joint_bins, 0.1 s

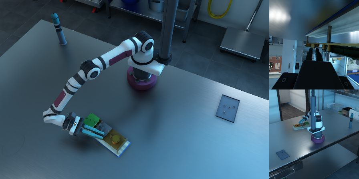R joints 26 82 47 4 132 -8, 439 -5 72, -19 93 -31, -98 -20 1, 10. Camera 804 348 1128, -52 -25 -82, -44 90 0

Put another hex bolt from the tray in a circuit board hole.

125 122 133 127 127 128 32
